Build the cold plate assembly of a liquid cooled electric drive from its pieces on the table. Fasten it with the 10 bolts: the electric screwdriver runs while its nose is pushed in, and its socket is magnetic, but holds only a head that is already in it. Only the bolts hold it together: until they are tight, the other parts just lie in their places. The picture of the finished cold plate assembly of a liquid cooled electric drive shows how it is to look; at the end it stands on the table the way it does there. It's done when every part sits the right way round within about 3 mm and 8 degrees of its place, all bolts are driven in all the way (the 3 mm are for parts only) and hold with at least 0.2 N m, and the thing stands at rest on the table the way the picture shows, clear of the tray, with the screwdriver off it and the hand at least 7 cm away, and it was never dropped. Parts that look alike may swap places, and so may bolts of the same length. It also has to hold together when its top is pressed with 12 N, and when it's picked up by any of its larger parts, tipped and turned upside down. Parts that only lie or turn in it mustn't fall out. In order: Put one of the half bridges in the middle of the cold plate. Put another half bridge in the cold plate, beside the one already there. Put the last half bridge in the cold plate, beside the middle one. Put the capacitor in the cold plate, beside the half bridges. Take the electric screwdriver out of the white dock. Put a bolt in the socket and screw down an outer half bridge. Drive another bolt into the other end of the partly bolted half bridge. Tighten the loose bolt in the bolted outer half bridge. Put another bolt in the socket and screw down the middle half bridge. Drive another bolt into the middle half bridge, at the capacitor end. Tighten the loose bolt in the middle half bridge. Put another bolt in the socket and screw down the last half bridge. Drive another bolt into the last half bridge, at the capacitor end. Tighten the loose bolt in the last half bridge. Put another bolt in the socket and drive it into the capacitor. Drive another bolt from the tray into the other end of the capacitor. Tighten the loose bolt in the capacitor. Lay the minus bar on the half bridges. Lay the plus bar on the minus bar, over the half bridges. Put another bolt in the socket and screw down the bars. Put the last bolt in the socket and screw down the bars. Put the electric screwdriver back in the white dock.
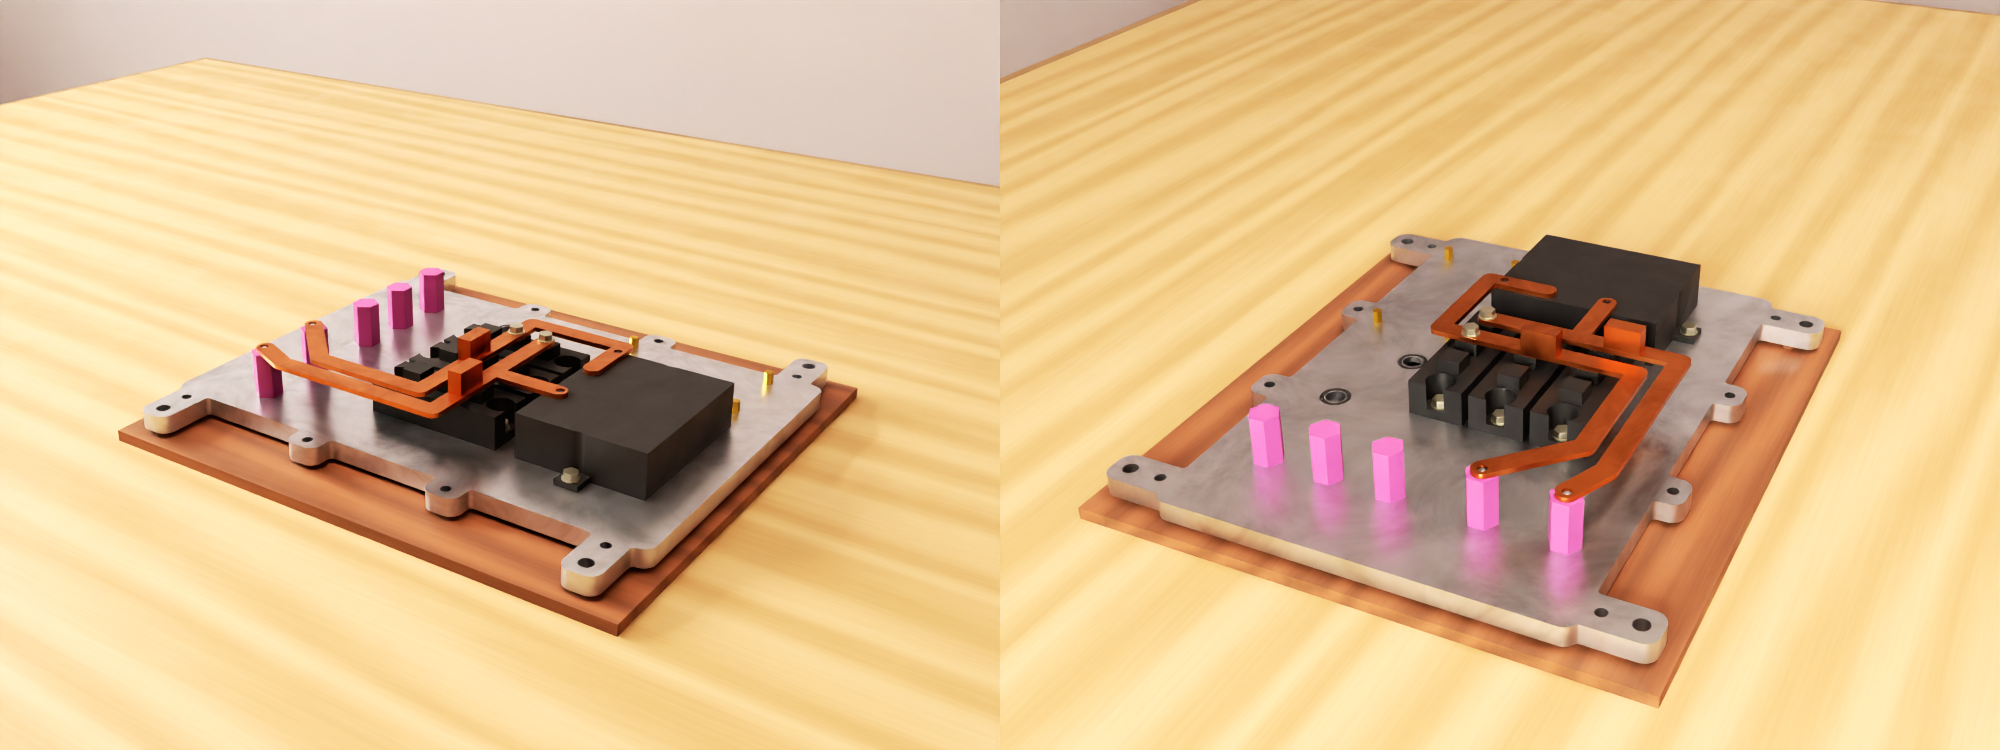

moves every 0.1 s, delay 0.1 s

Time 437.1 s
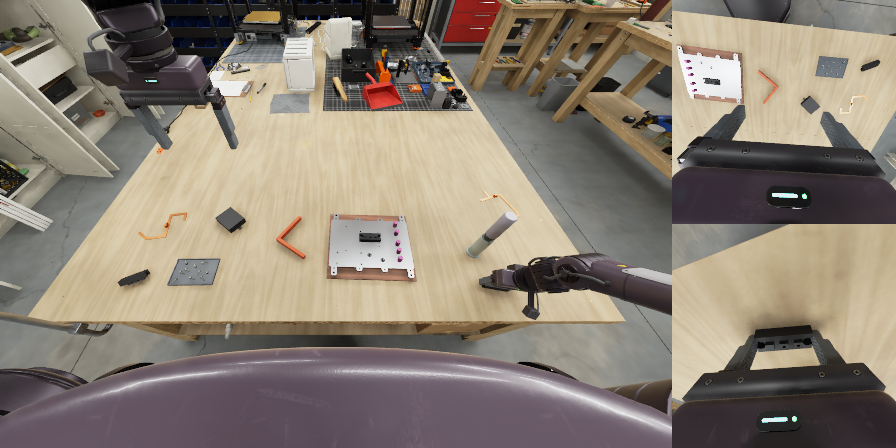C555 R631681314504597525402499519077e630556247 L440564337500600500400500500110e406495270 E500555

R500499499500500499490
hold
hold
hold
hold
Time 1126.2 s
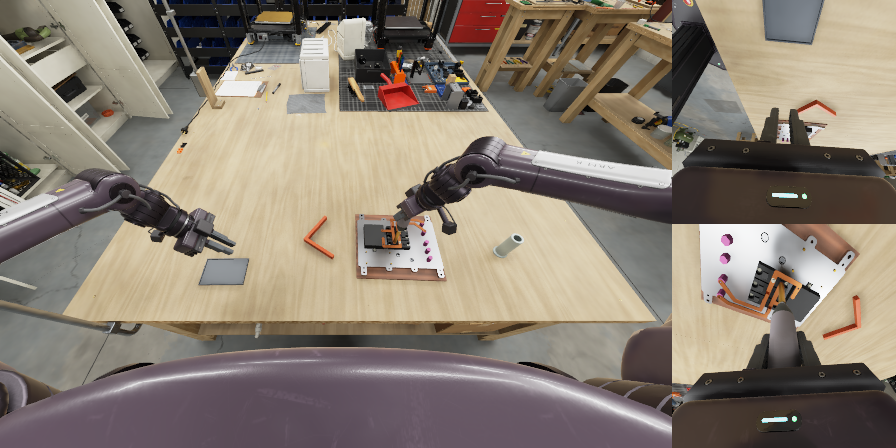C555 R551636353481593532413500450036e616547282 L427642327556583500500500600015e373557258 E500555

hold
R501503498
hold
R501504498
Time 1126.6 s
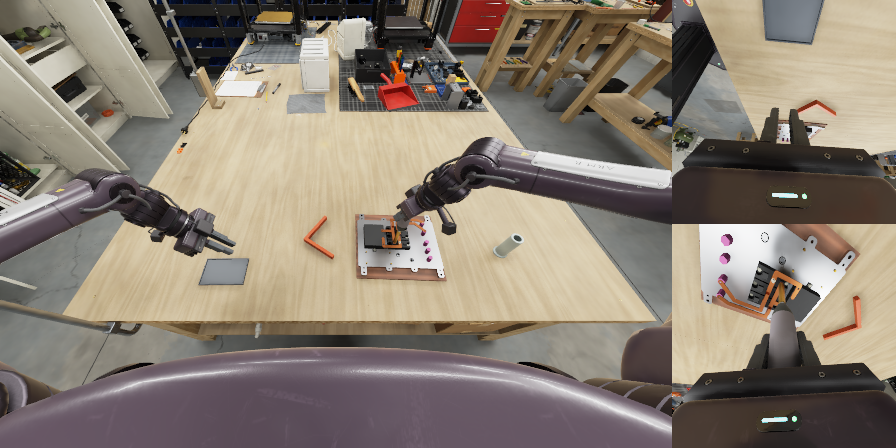C555 R551637352481593532413500450036e616547282 L427642327556583500500500600015e373557258 E500555

hold
hold
R501504499
hold
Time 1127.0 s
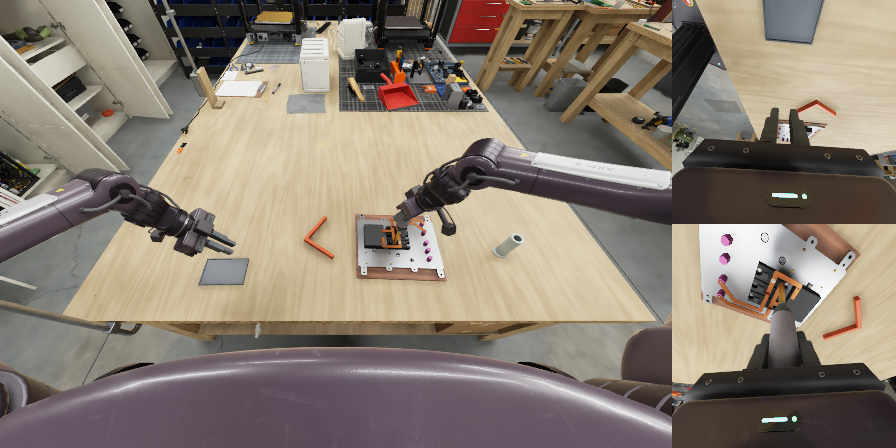C555 R551637353481593532413500450036e616547282 L427642327556583500500500600015e373557258 E500555

hold
hold
R501504499
hold
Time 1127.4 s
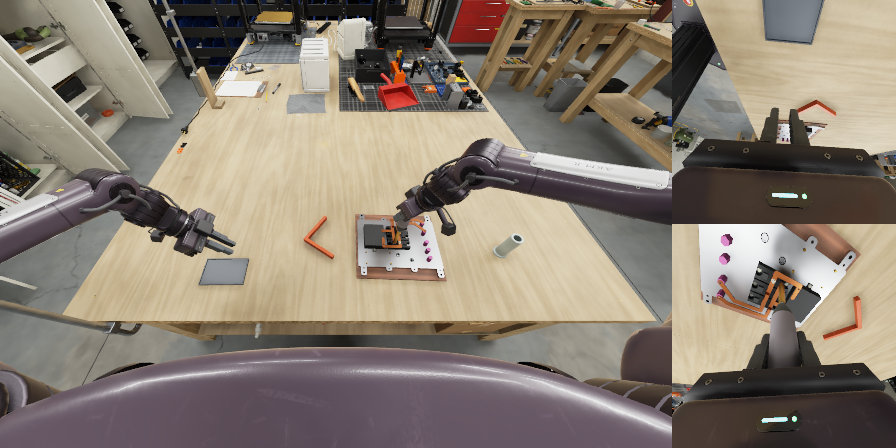C555 R551637353481593532413500450036e616547282 L427642327556583500500500600015e373557258 E500555

hold
R501504498 L501500499
hold
R501504499
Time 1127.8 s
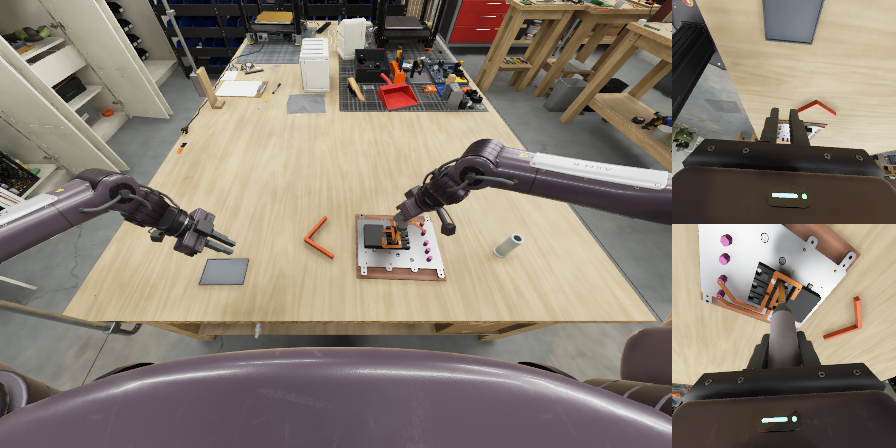C555 R551638353481593532413500450036e616548282 L427642327556583500500500600015e373558258 E500555

L501499499
hold
hold
hold
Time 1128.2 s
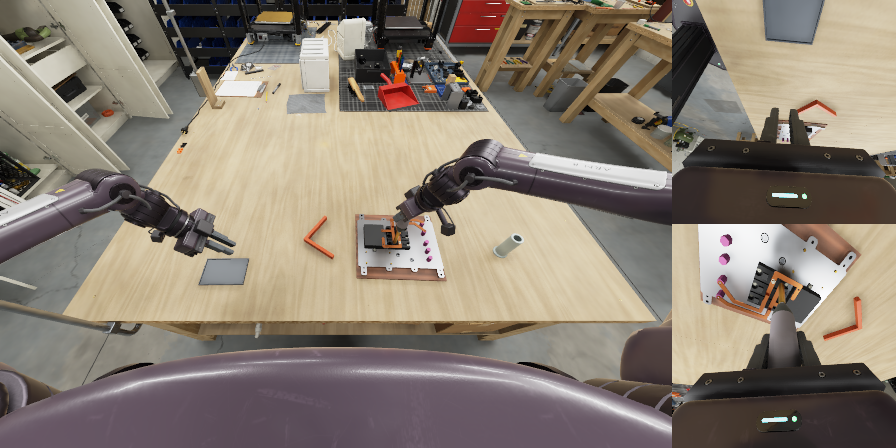C555 R551638353481593532413500450036e616548282 L427642327556583500500500600015e373558258 E500555

hold
hold
hold
hold
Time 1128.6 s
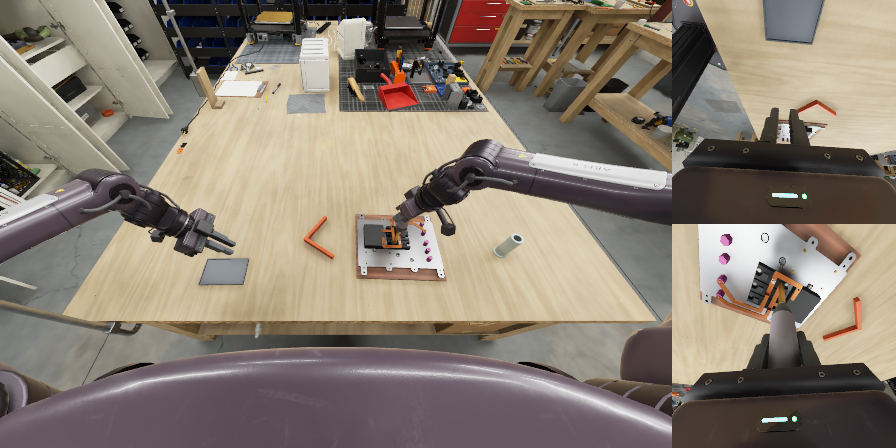C555 R551638353481593532414500449036e616548282 L427642327556583500500500600015e373558258 E500555

hold
hold
hold
hold
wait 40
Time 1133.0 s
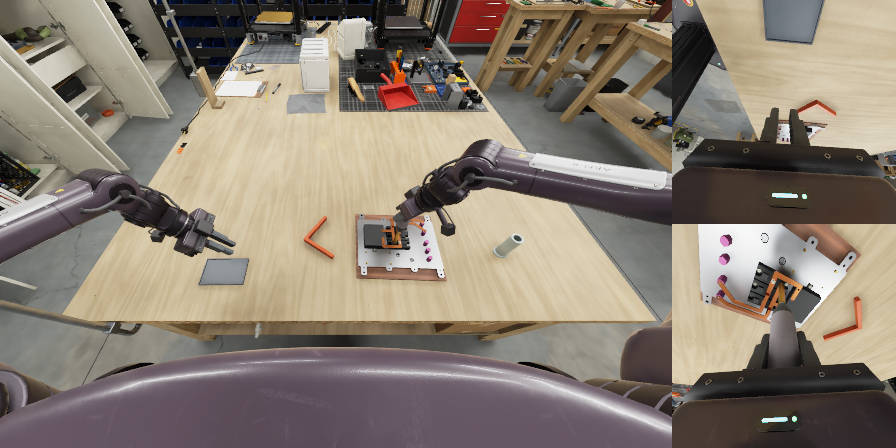C555 R551638353481593532413500450036e616548282 L427642327556583500500500600015e373557258 E500555

hold
hold
hold
hold
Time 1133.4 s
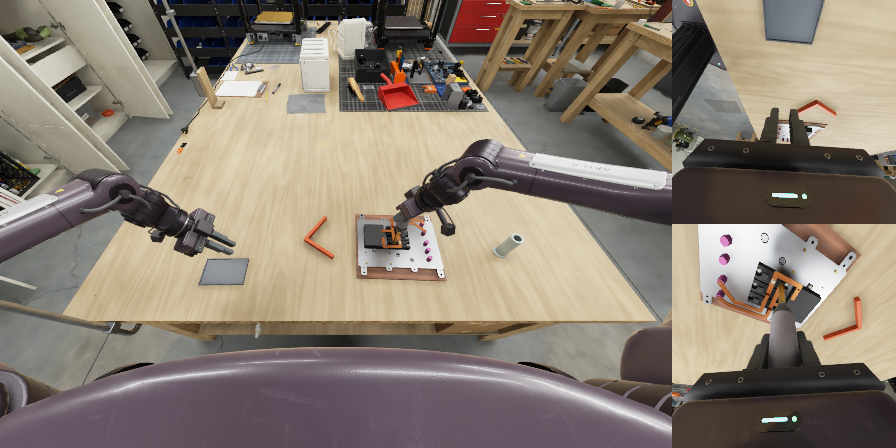C555 R551638353481593532413500450036e616548282 L427642327556583500500500600015e373557258 E500555

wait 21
R501502499
R501499499
R501495499
R501489498
R501479498
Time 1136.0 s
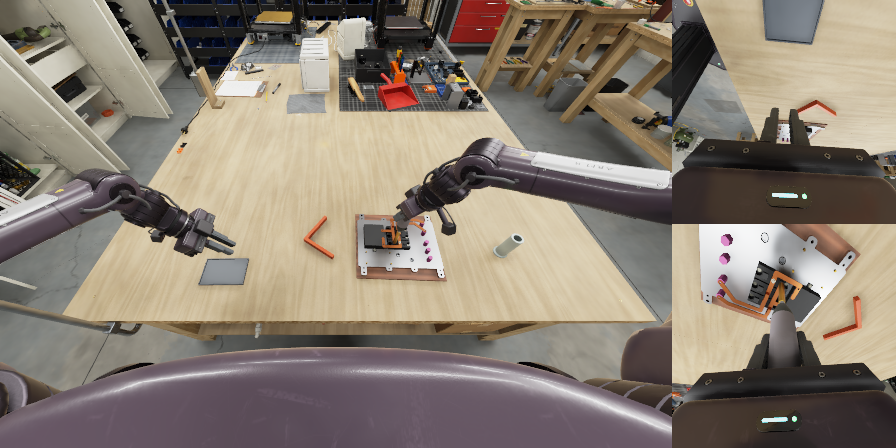C555 R551637352481593532413499450036e616547281 L427642327556583500500500600015e373557258 E500555

R502471498500501500500
R506469498500503500500
R515473498499506500500
R528481499497512500500e505492491
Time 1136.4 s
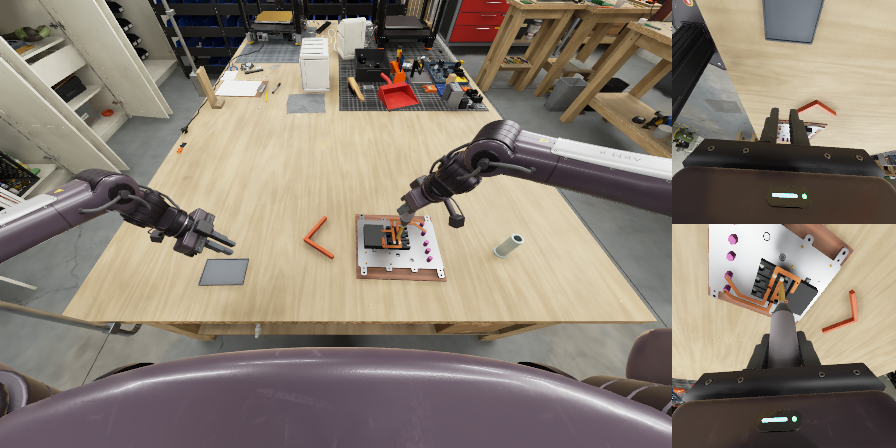C555 R553625352482593533412499453036e618543278 L427642327556583500500500600015e373557258 E500555

R541488499496517500500
R550492498496521499500
R554495496496523499500
R554495495497523499500e508499486
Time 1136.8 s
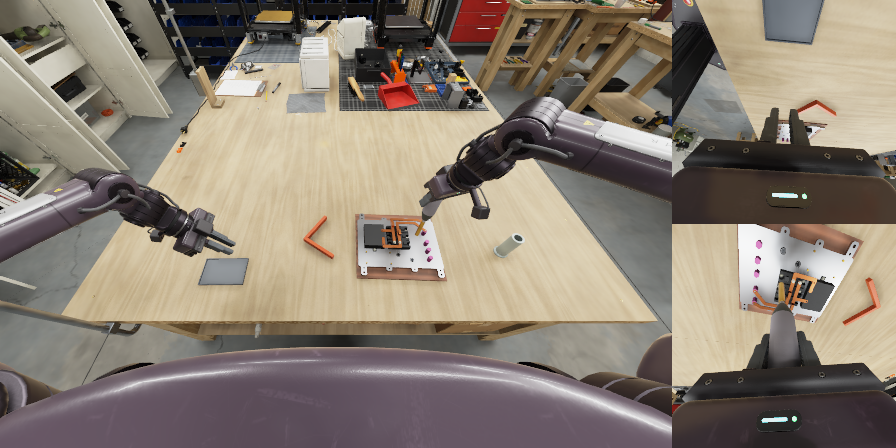C555 R572620351492595530402498479036e623543270 L427642327556583500500500600015e372557257 E500555

R552495495497523499500
R552496496498523499500
R551496496499522499500
R551493496499522498500
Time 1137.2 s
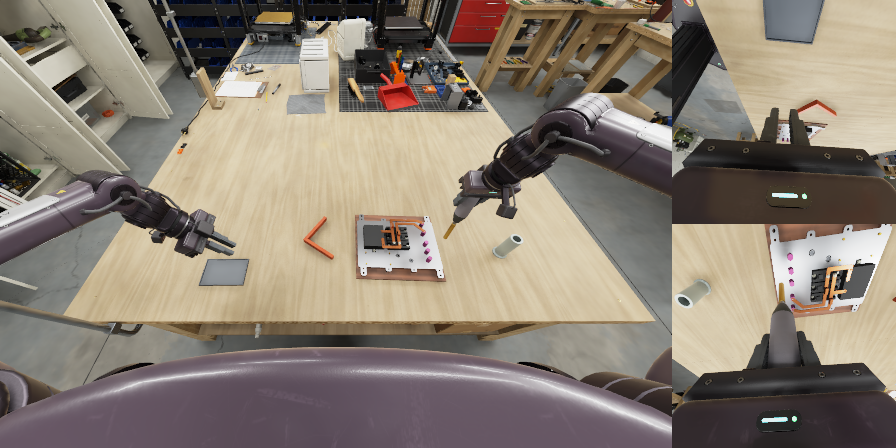C555 R595620350503596528401499515036e626544264 L427643327556583500500500600015e372558258 E500555

R551493496500523498500
R552494497501524498500
R553494497501524498500e500498499
R553494497502523498500
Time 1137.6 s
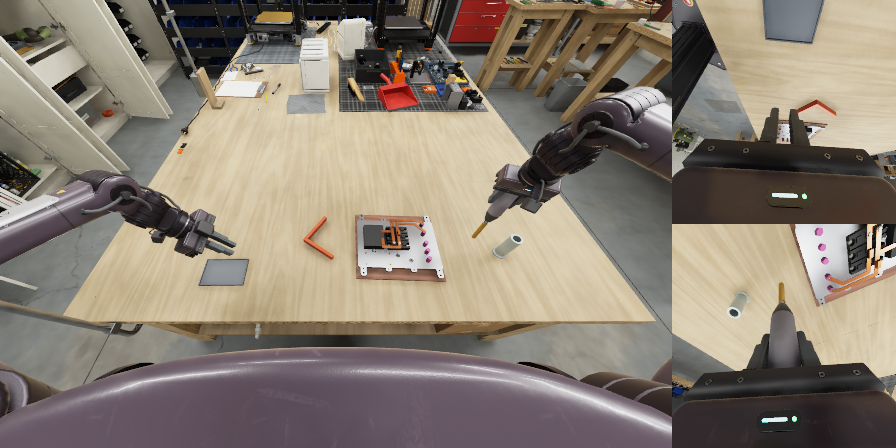C555 R619618349515596524413501549036e627545260 L427643327556583500500500600015e372558258 E500555

R552494498503523497500
R550496496503522497500
R546497496503520497500
R539499496503518497500
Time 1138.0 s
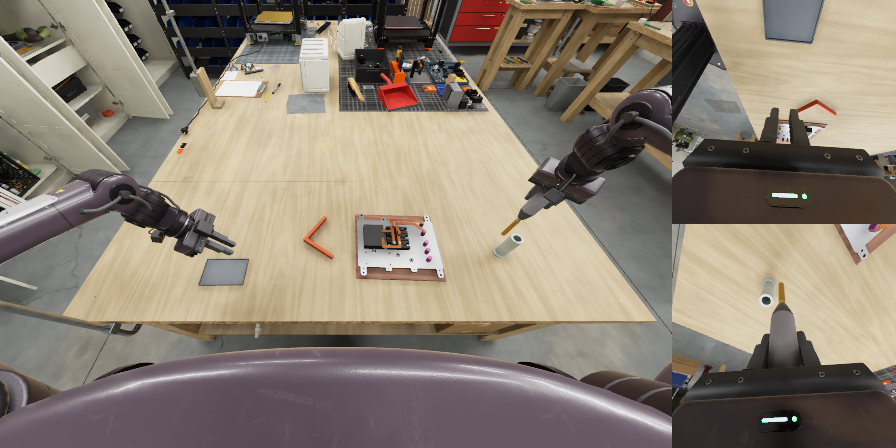C555 R642616347526594521435501576036e627545259 L427643327556583500500500600015e372557258 E500555

R529501497503514498500
R517504498502508499500
R508505498501503499500e498498505
R501503498500501499500
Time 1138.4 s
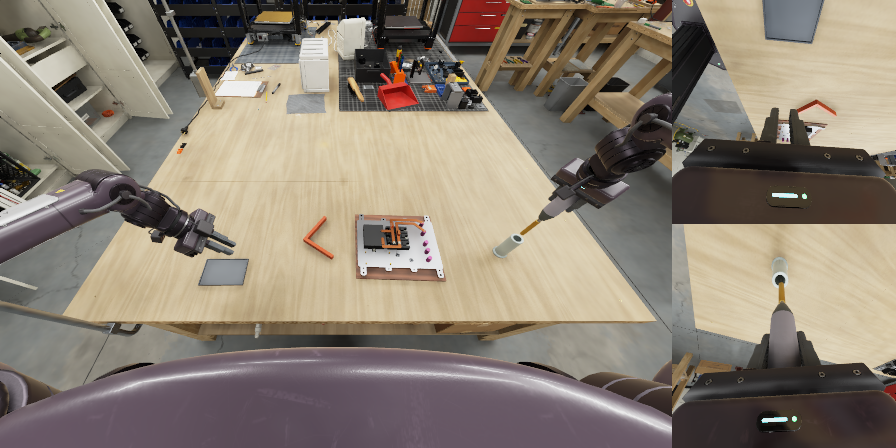C555 R654619346532593519450500586036e627545260 L427642327556583500500500600015e372558258 E500555

R498499499
hold
hold
hold
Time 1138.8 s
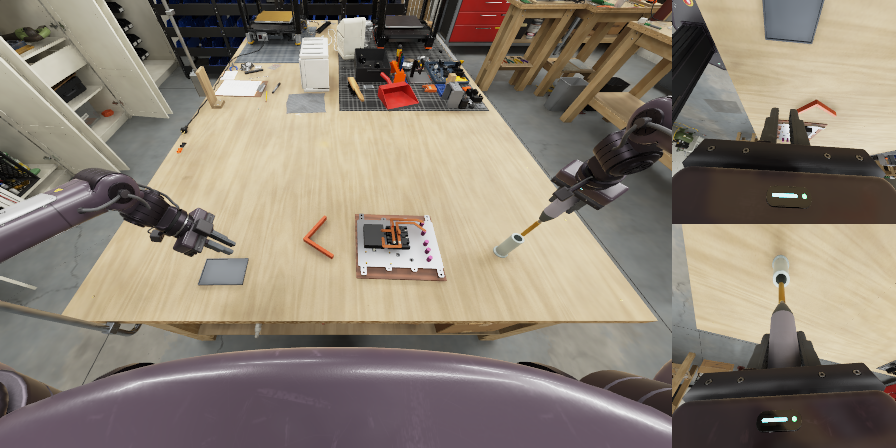C555 R654619347532593519450500587036e627544261 L427642327556583500500500600015e372557258 E500555

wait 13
R499499498
R499501498
R499506498
R499512498
R498518499
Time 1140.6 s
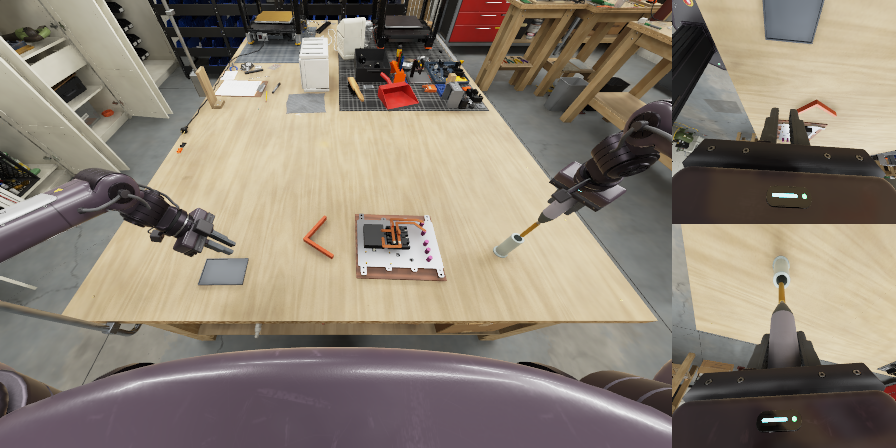C555 R654622346532593519450500587036e627545261 L427642327556583500500500600015e372557258 E500555

R497523499
R498527499
R498530498
R498528498
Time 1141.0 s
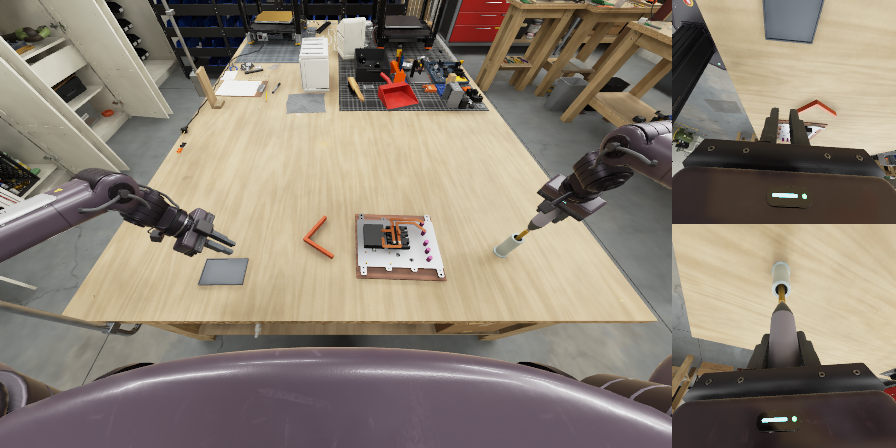C555 R654634346532593518450500587036e626549263 L427642327556583500500500600015e372557258 E500555

R499523498
R499516498
R499510498
R499506498
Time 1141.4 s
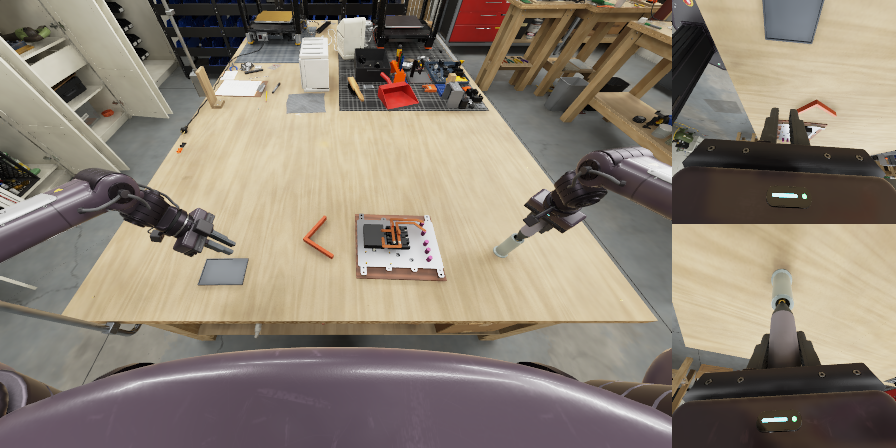C555 R654644346532593519450500587036e625551264 L427642327556583500500500600015e372557258 E500555

R499505499
R500503499e497499507
hold
hold
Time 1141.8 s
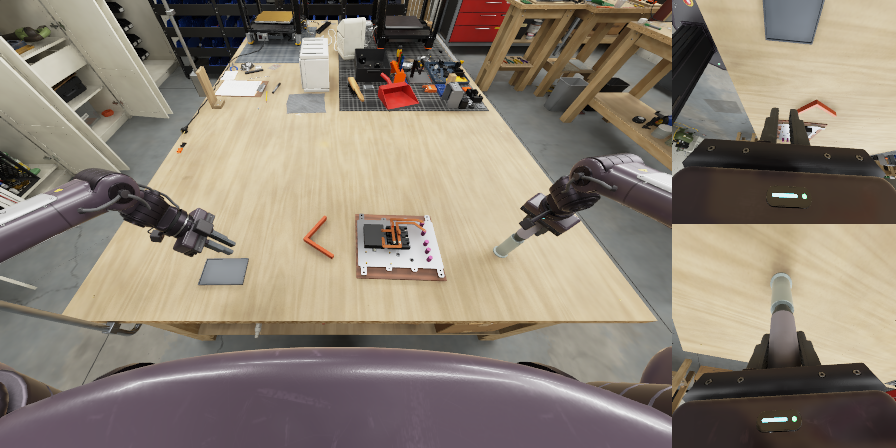C555 R654647346532593519450500587036e625552266 L427642327556583500500500600015e372557258 E500555

hold
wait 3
R501500499500500499534
hold
hold
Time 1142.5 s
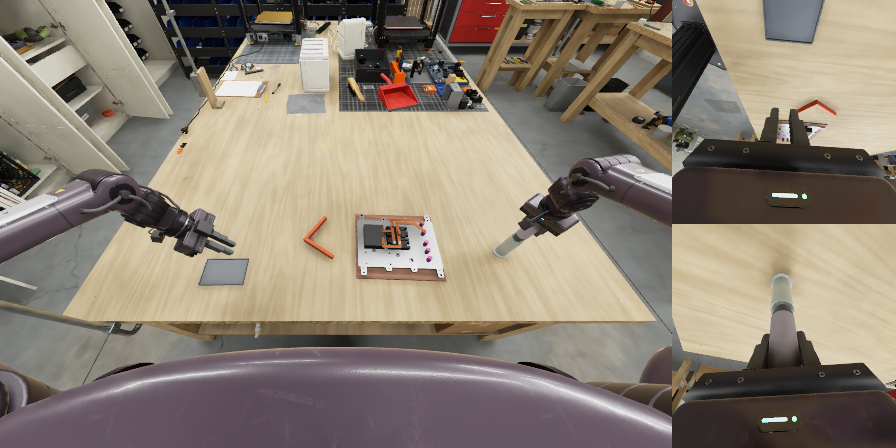C555 R654647347532593518450500587036e625552266 L427642327556583500500500600015e373557258 E500555

hold
hold
R500500498501500500500
hold
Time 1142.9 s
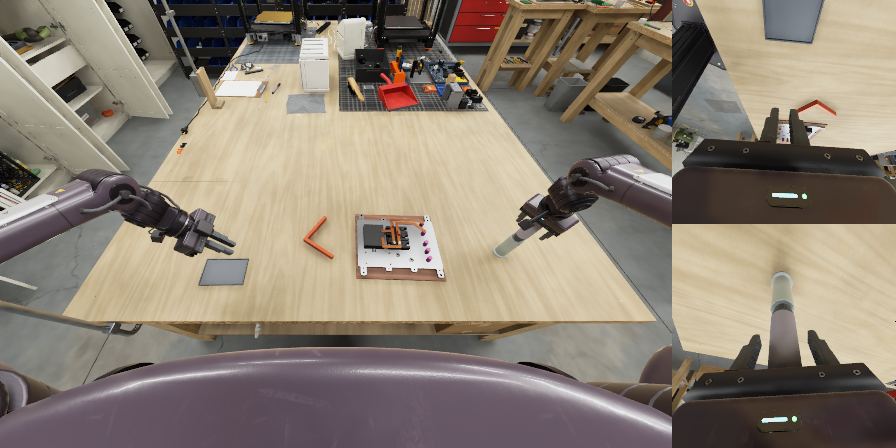C555 R654648346532593519450500587070e625552265 L427642327556583500500500600015e372557258 E500555

hold
hold
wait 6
R499498499
R498496498
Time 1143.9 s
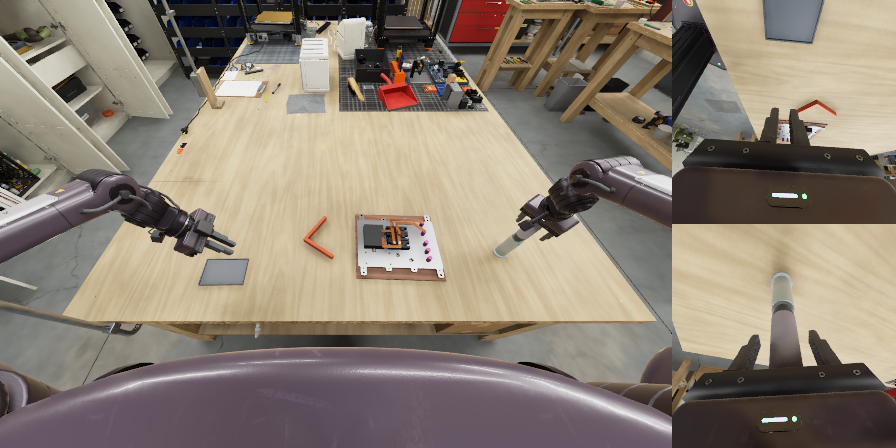C555 R654647346532593519450499587070e625552265 L427642327556583500500500600015e372557258 E500555

R497491497
R494483496
R492475494
R490470493
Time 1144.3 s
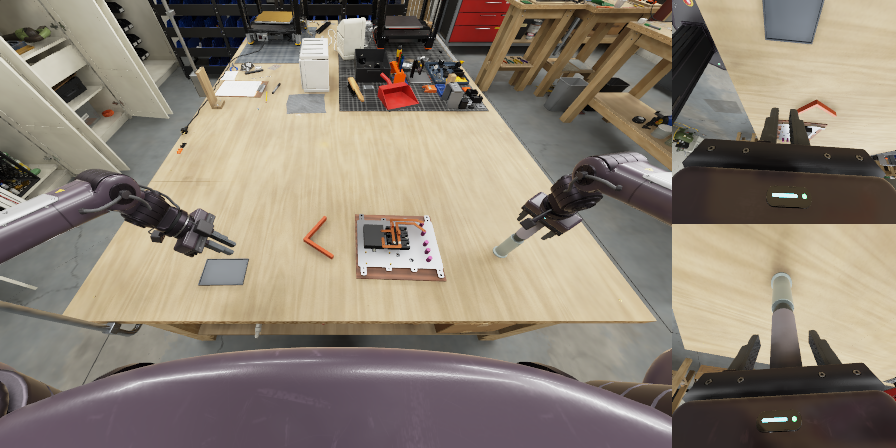C555 R652642345532593519450499587070e627550261 L427642327556583500500500600015e372557258 E500555

R489468493
R490470493
R492475495
R494483496
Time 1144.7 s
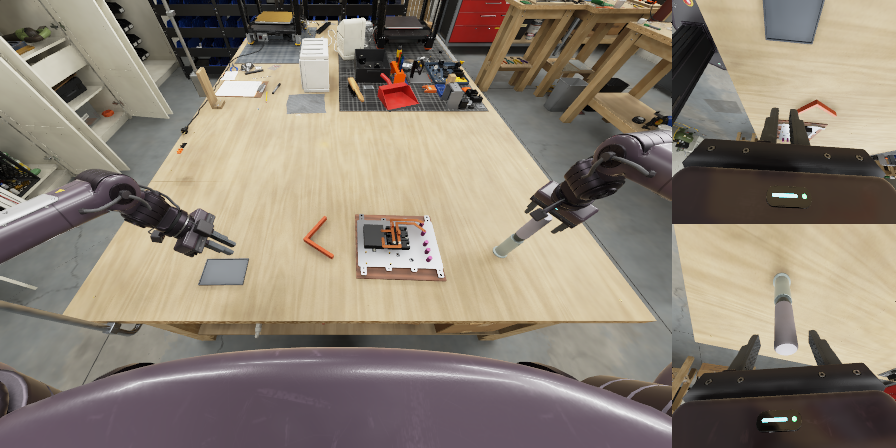C555 R648629343532593519450499587070e628548257 L427642327556583500500500600015e372558258 E500555

R496490497
hold
hold
hold
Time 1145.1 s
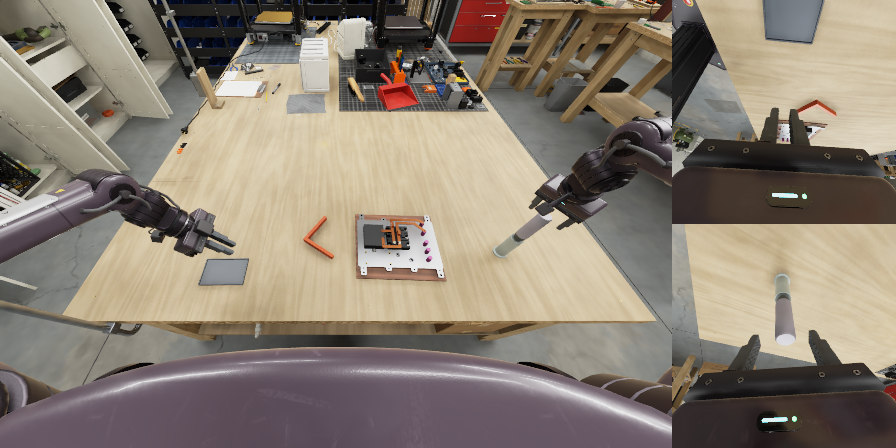C555 R646625342532593519450499587070e628548256 L427642327556583500500500600015e372558258 E500555

hold
hold
hold
hold
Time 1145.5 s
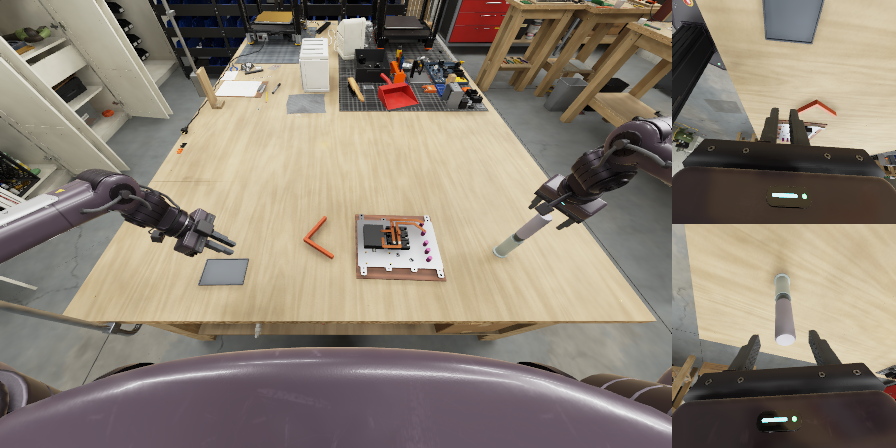C555 R646625342532593519450499587070e628548256 L427642327556583500500500600015e372557258 E500555

hold
hold
hold
hold
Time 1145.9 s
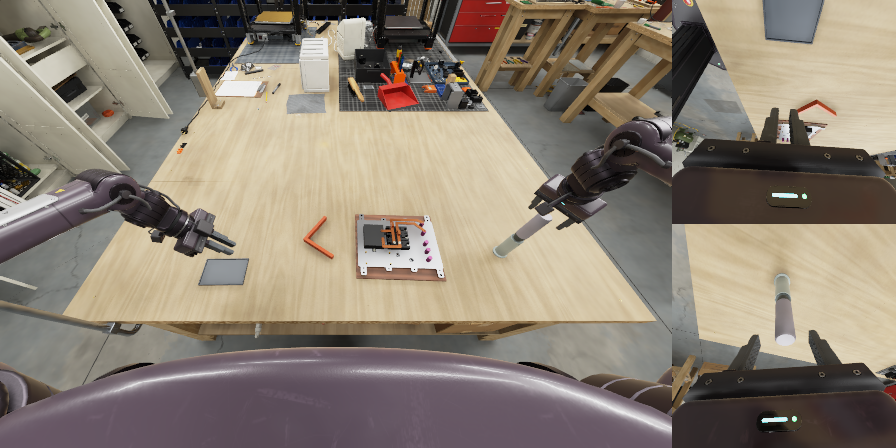C555 R646625342532593519450499587070e628548256 L427642327556583500500500600015e372557258 E500555

done
